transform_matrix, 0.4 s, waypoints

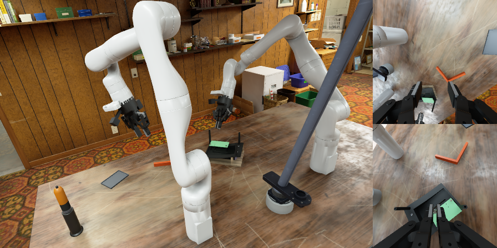R 432 -17 177, -27 51 -81, 96 13 -24, 6. L 369 396 297, -16 -26 -95, 86 44 -27, 52. Camera -446 567 708, 82 -37 -44, -45 -89 -9
right matrix: 0.022 0.962 -0.274 0.432 0.850 0.126 0.512 -0.017 0.527 -0.244 -0.814 0.177; gripper: 0.006
left matrix: -0.484 0.860 -0.163 0.369 0.862 0.435 -0.261 0.396 -0.154 -0.267 -0.951 0.297; gripper: 0.052

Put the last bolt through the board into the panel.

right matrix: 0.022 1.000 -0.015 0.419 0.958 -0.017 0.286 -0.061 0.285 -0.021 -0.958 0.116; gripper: 0.000
left matrix: -0.354 0.927 -0.125 0.350 0.926 0.329 -0.184 0.492 -0.129 -0.181 -0.975 0.311; gripper: 0.051
